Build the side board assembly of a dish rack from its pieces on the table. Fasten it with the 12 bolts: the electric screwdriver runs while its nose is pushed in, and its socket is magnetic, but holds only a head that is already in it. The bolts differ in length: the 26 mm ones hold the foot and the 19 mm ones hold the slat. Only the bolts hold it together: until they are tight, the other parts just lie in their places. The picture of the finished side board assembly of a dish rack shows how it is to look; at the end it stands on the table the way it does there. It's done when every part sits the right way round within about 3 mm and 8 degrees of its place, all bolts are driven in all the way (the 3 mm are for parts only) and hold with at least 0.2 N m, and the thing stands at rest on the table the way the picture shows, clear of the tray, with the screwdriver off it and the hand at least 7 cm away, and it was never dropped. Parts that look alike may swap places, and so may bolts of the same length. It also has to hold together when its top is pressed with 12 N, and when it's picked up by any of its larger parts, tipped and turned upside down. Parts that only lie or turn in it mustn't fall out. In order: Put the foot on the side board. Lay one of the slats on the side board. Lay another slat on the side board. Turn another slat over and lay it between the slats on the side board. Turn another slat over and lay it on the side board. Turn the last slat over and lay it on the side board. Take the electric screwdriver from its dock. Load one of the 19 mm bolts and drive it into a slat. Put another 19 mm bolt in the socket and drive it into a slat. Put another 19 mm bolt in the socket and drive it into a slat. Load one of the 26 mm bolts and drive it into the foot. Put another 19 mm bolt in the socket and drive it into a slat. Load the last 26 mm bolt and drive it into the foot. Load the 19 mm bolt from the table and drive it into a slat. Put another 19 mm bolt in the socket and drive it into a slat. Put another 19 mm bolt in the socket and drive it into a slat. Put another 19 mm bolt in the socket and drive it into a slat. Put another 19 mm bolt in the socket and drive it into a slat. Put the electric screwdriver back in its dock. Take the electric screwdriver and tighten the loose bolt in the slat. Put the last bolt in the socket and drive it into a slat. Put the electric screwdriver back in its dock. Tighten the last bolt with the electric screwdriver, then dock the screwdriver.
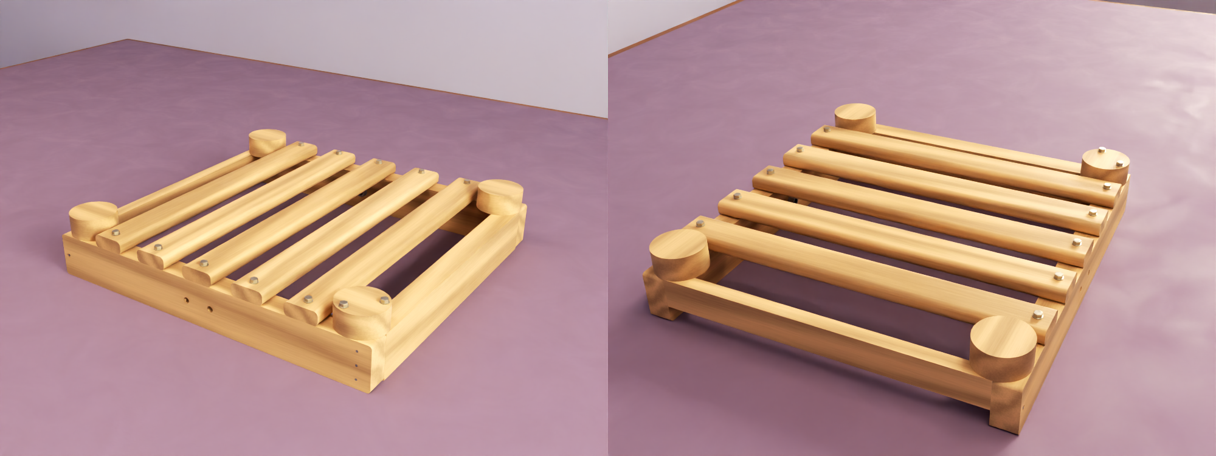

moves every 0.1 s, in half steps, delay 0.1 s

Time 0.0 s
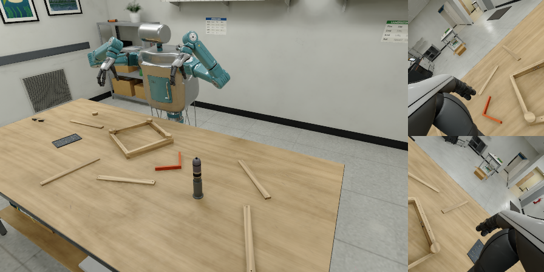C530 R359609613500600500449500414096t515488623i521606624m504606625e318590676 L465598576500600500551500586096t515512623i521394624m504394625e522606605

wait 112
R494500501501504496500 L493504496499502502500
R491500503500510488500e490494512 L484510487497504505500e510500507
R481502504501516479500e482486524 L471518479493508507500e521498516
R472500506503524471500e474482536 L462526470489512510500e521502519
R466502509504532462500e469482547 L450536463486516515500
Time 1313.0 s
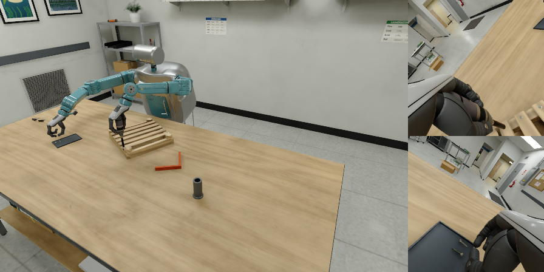C530 R271685583500597478428485432000t517537606i518557608m506543574e298640683 L386653542504600503570495571026t519475624i524435624m506433624e467612587

L499484497i498512496
hold
L500498500i498513496
hold
hold
hold
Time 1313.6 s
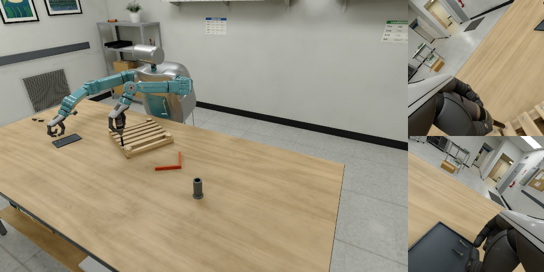C530 R271685583500597478428485432000t517537606i518557608m506543574e298639683 L386651541504600501570496571026t519474624i523434624m506433624e467611587

hold
hold
hold
hold
Lt500466486
hold
hold
Lm500513494
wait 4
Lt499466486
hold
hold
hold
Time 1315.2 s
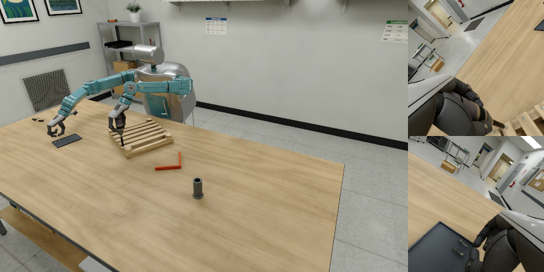C530 R271686583500597478428485432000t517537606i518557608m506543574e298639683 L386651541504600501570496571026t518474624i523434624m506432623e467611587

Lt501466486
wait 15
Lt502466486
hold
hold
hold
hold
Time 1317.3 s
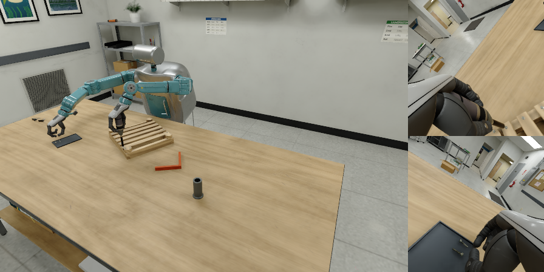C530 R271686583500597478428485432000t517537606i518557608m506543574e298640683 L386651541504600501570496571026t519474624i523434624m506432623e467611587

hold
hold
hold
hold
hold
hold
hold
hold
hold
hold
hold
hold
hold
hold
hold
hold
hold
Lt501466486
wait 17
Lm499514494
hold
hold
hold
hold
hold
hold
hold
hold
hold
hold
Lt500467486
hold
hold
hold
hold
hold
hold
hold
R500496500 L500496500
R501488503 L500490500
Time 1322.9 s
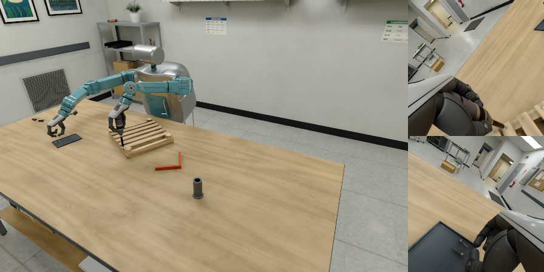C530 R271686583500597478428485432000t517537606i518557608m506543574e298640683 L386651541504600501570496571026t518474624i523434624m505432623e467611587

R501484503 L500484500
R499486502501502503500 L502476501
R499496502 L502470501
R502506501500500500500 L501462503
R499512502 L499460502
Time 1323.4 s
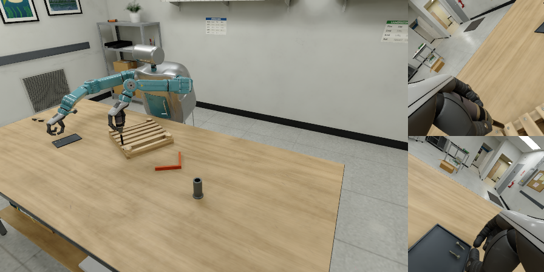C530 R271683583499598478428484433000t517537606i518557608m506543574e297638684 L386647541504600501570496571026t518474624i523434624m504432623e467610587

R499514502 L499460502
R500510500 L500466500
R500504500 L500470500
L500478500
L500486500
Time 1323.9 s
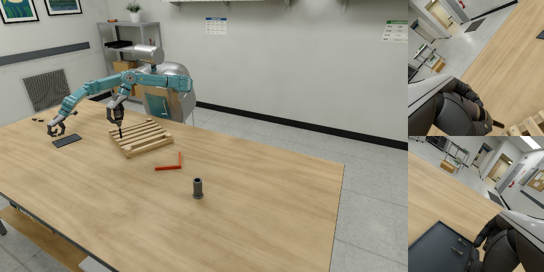C530 R271686583499598478428484432000t517537606i518557608m506543574e297640684 L386638541504600501570496571025t518474624i523434624m504432623e465606588

L500490500
Lt500467486i499514495
hold
hold
hold
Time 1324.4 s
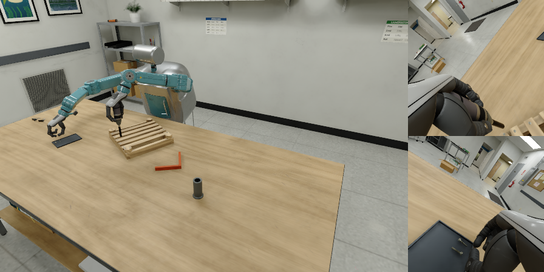C530 R271686583499598478428484432000t517537606i518557608m506543574e297640684 L386636541504600501570496571025t518474624i524434624m504432623e464605589

hold
hold
hold
hold
hold
hold
hold
hold
hold
hold
Lm501514494
hold
hold
hold
hold
hold
hold
hold
hold
hold
hold
hold
hold
hold
hold
hold
hold
hold
hold
Lt501467486
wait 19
R500502500 Lt502467486
R505504496
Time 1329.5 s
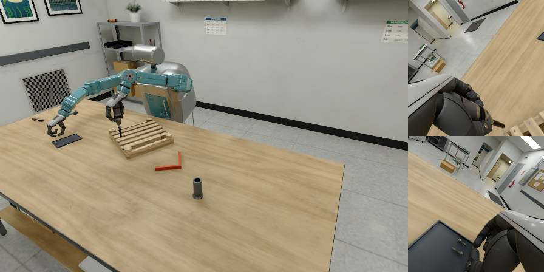C530 R271686583499598478428484432000t517537606i518557608m506543574e297640684 L386636541504600501570496571025t518474624i524434624m506432623e464605589

R511508490
R516512487
R517516485
R514520485
R508520491
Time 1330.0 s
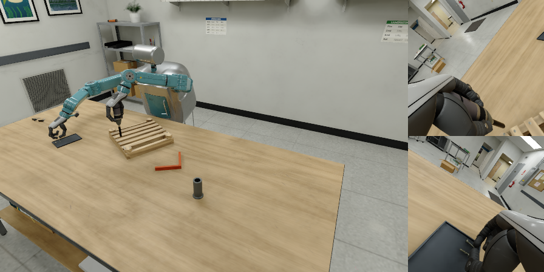C530 R274688581499598478428484432000t517537606i518557608m506543574e299641681 L386636541504600501570496571025t519474624i524434624m506432623e464605589

R503516495
R501512498
R500510500
R499510502
hold
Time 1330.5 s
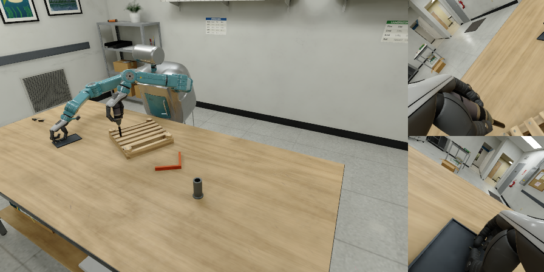C530 R275692579499598478428484432000t517537606i518557608m506543574e301643679 L386636541504600501570496571025t519474624i524434624m506432623e464605589

hold
Rt500499501
hold
Rt500498501
hold
R500504500 Lt500467486
Rt500498502
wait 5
Rt500498502 Li497514495
Rt500497502
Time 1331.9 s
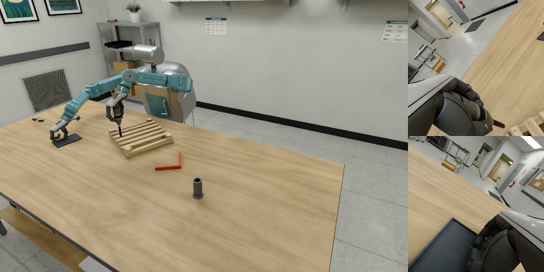C530 R275692579499597478428484432000t518537606i518557608m506543574e301643679 L386636541504600501570496571025t519474624i524434624m506432623e464605589

hold
hold
hold
hold
Rt500497502
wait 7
Rt500497503
hold
hold
hold
hold
hold
Rt501496502
hold
hold
Rt500496501
hold
hold
hold
Rt500497502 Lt500467486
hold
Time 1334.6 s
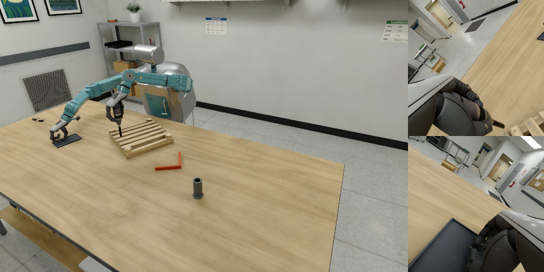C530 R275692579499597478428484432000t518536606i518557608m506543574e301643679 L386636541504600501570496571026t519474624i523434624m506432623e464605589

Li499514495
Rt500498502
hold
hold
Rt500503501i501495500
Rt500503500
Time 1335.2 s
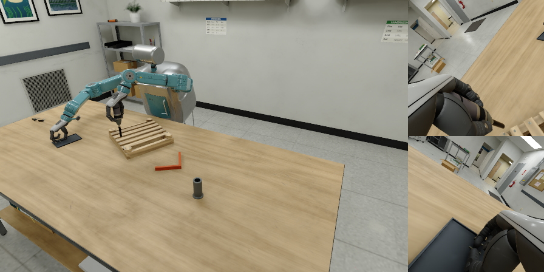C530 R275692579499597478428484432000t518537606i519557608m506543574e301643679 L386636541504600501570496571026t519474624i523434624m506432623e464605589

R499506502t500504500i501495499
Rt500503500i500497499
Rt500499500i500499499
Rt500501499i500497498m500501499
Rt500503498i501495497m500500497
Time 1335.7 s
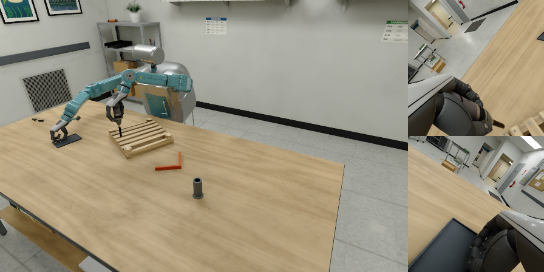C530 R275693579499597478428484432000t518540606i519553608m506543574e301643680 L386636541504600501570496571026t519474624i523434624m506432623e464605589

Rm500500497
Rm500500497
Rm500500497
Rm500500497
R499508502m500500497
Rm500500497
Rm500500497
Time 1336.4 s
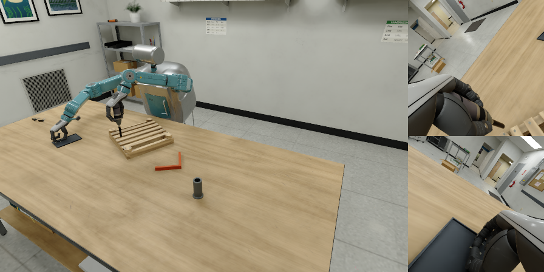C530 R275693579499597478428484432000t518539606i520552608m506543568e301643679 L386636541504600501570496571026t519474624i523434624m506432623e464605589

R499504502m500500497
R499500502m500501498
R499492502m500501498
R498486503m500501499
R499478502t500504498
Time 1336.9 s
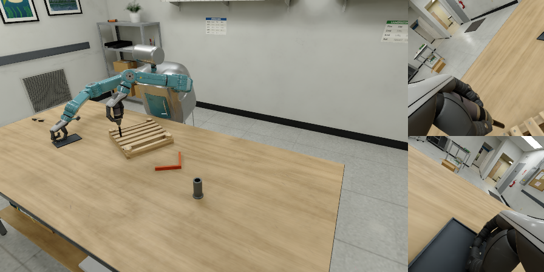C530 R275692579499598478428484432000t518539606i520552608m507544563e300643680 L386636541504600501570496571026t519474624i523434624m506432623e464605589

R500476500
R501480498
hold
Ri500496498
hold
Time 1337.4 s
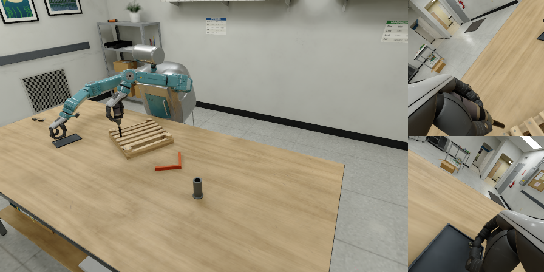C530 R275688580499598478428484432000t518539606i520552608m507545563e300641680 L386636541504600501570496571026t519474624i523434624m506432623e464605589

hold
hold
hold
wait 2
R502498501e494492501
R502494504500498500500 Le501494503
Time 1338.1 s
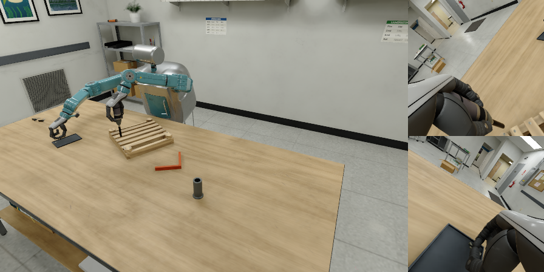C530 R275688579499598478428484432000t518539606i519552608m507545563e300641680 L386636541504600501570496571026t519474624i523434624m506432623e464605589

R504490505499494502500e491494511
R506486509498490503500 Le501494503
R508492513498486503500 Lt500467487
R512482515498482503500
R516484523497478505500
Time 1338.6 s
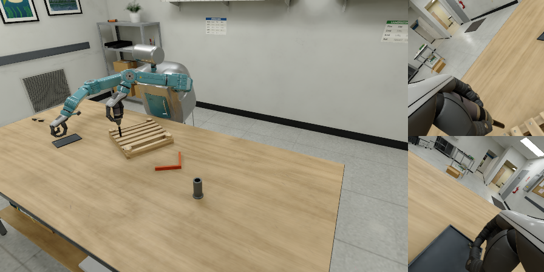C530 R277685582499597476434482427000t518539606i519552608m507545563e298639683 L386636541504600501570496571026t519474624i523434624m506432623e464605589

R521482523496472507500
R525482528496468507500
R527478532495464508500
R530478534493460510500
R532478538495456511500
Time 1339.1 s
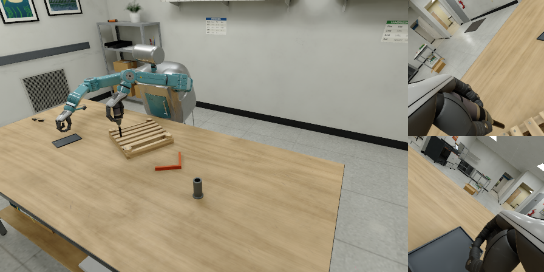C530 R283680589499596472459474413000t518539606i519552608m507545563e292638695 L386636541504600501570496571026t518474624i523434624m506432623e464605589

R535476545494452513500
R538474548493446514500 L499498502
R539476550492444516500 L496496507502500501500
R541480551491442518500 L490492515504502501500
R544482550492442519500 L482490527509506501500
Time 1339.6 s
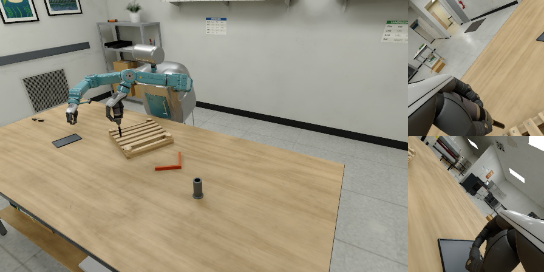C530 R293673600500594465507466406000t518539606i519552608m507545563e288636710 L385636542504600502570496571026t518474624i523434624m506432623e464605589

R545480551492442519500 L474488536512508503500
R545482551491442521500 L463486550516512505500
R545484551491442521500 L453484560520514506500
R545486551490442522500 L447482573524516506500
R544490553492442523500 L445482581525518509500e467496507
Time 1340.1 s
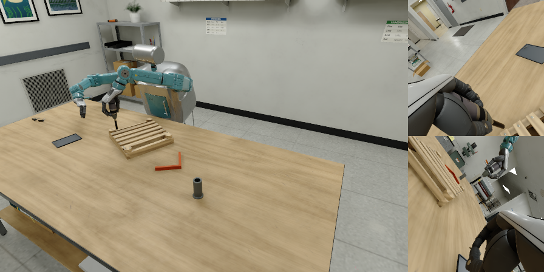C530 R305668614501591458558465427000t518539606i519552608m507545563e288638720 L376633555501599516577489562026t518474624i523434624m506432623e459604589

R544492553492442523500e497498515 L442484581525518509500
R546490554491444525500 L439486582527518510500e461504505
R541500551492446523500e497506512 L437500578527516510500
R538490548492450523500 L437490581527516513500e465510506
R541484551490454522500e502486511 L443486591525516516500
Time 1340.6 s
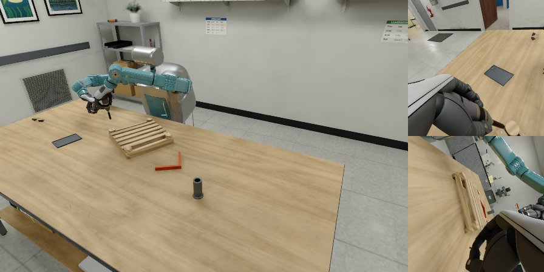C530 R316666627504587451592478468000t518539606i519552608m507545563e287639725 L359630577497592540587483546025t518474624i523434624m506432623e449605591

R536502543494460520500t501504497 L439510582526516515500
R531498532495464518500t500504497 L437510578526516515500
R531498532493466517500 L444512583526516515500
R526496526495472516500 L445512576522512514500
R520498525497476512500 L450516573520510513500
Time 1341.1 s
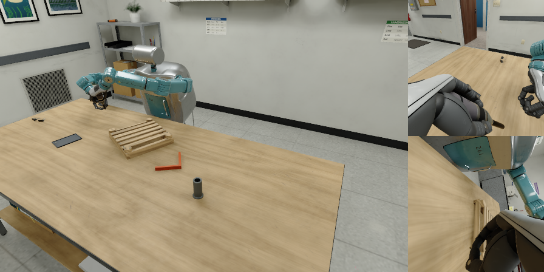C530 R325665637506584447600495503000t518539606i519552608m507545563e288637727 L344631601493579561595487528025t518474624i523434624m506432623e439612592

R516498520496480509500 L458516564516508513500t502467486
R512500515496484509500 L468518553511506509500
R508500513497488508500 L478518538508504505500
R508500510499492504500 L487516527505502503500
L493512517
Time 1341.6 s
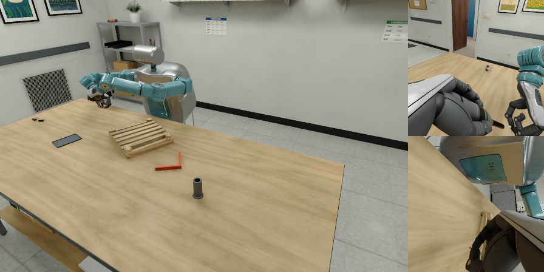C530 R328665642507583445598504518000t518539606i519552608m507545563e288636728 L335636615491571570597492521025t518474624i523434624m506432623e432620593

R502500501500498500500 L496508509
hold
L501500503
L502498501
hold
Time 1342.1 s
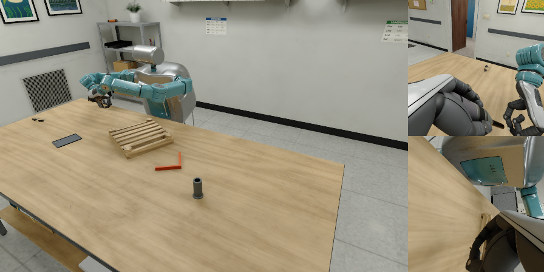C530 R329665642507583445598504519000t518539606i519552608m507545563e288636728 L334638618490571570597492521025t518474624i523434624m506432623e432622593

hold
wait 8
Lt503467486
hold
hold
hold
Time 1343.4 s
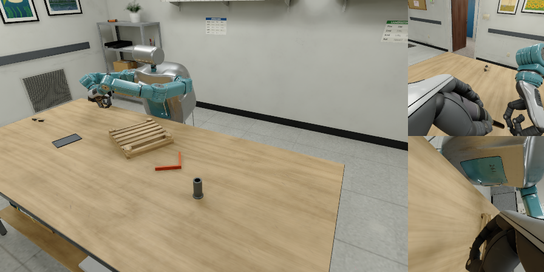C530 R329665642507583445598504519000t518539606i519552608m507545563e288636727 L334637618490571570597492521025t519474624i523434624m506432623e432622593

hold
Ri501497499
hold
hold
hold
hold
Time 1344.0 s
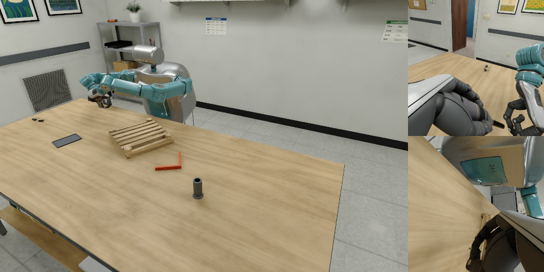C530 R329665642507583445598504519000t517540605i520552609m507545563e288636728 L334637618490571570597492521025t519474624i523434624m506432623e432622593

Rt501502500
Ri500496497m500500501
hold
Rm500500502
hold
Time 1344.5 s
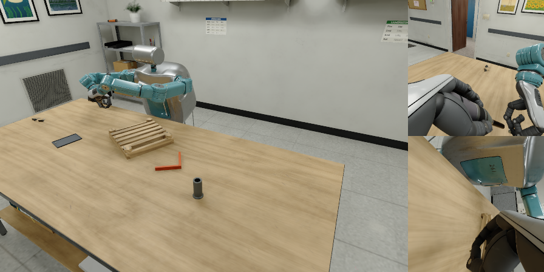C530 R329665642507583445598504519000t517541604i519552609m507545564e288636728 L334637618490571570597492521025t519474624i523434624m506432623e432622593

hold
Rm500500501
hold
hold
hold
hold
hold
hold
hold
hold
hold
hold
hold
hold
hold
hold
Lt501467487
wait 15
L502496497
L504492493
L513486487497502501500
L521484483493502500500
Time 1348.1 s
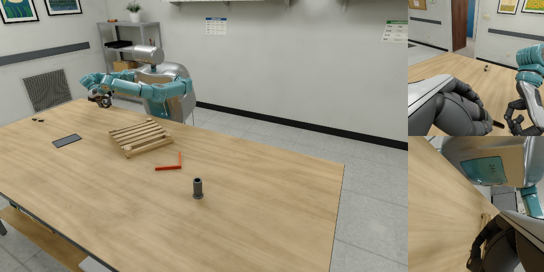C530 R329665642507583445598504519000t517541604i519552609m507545565e288636728 L334637617490571570597492521025t519474624i523434624m506432623e432622593

R498500499500502500500 L533482476490504501500e527480491
R496498495501506498500 L543480471484504502500
R494500491501510496500 L556478465480504501500
R490500489503512492500 L569476464476506501500
R487500484504516491500 L578480461473508501500
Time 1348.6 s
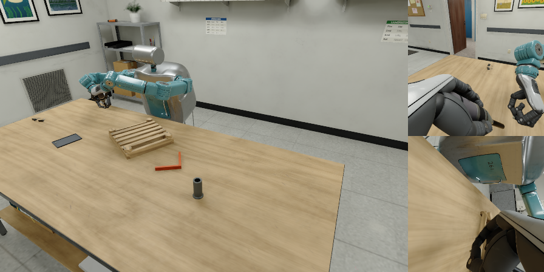C530 R328665641506583445599503516000t517541604i519552609m507545565e288636728 L344633610491578562598496519025t519474624i523434624m506432623e441617590

R485500478505518489500 L585486458471508500500e574482486
R480502475506522487500 L586492456469510499500
R477502473506528487500 L583494457469510499500
R473502468505532484500 L582498458469510499500e570492496
R471504464507536483500e501498496 L584500459471510497500
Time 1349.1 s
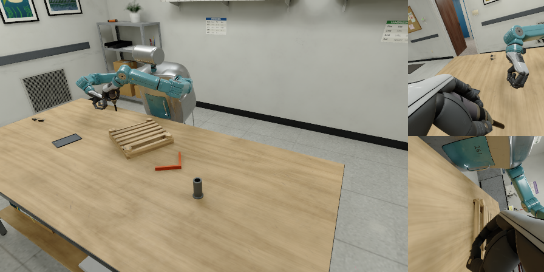C530 R323665635505585448600492497000t517541604i519552609m507545565e288637726 L366630598494592539599501512025t519474624i523434624m506432623e459614586

R466506461509540479500 L585504458471510497500
R465504458507542478500 L582506458471510497500
R463508454508546477500 L576512461473508497500
R460508452510550478500 L568508466476508496500
R458506451510552478500 L558506473481506497500
